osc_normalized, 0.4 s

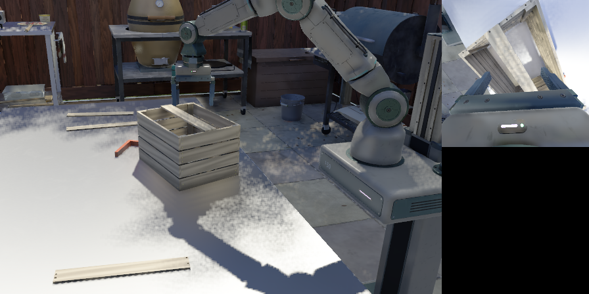R 525 -356 255, 1 1 -100, 99 -15 1, 110. Base. Camera 849 1012 662, -27 -89 -37, -96 29 2

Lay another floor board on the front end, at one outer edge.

[0.040, -0.115, 0.043, 0.006, 0.007, -0.697, -1.00, 0.000, 0.000, 0.000]
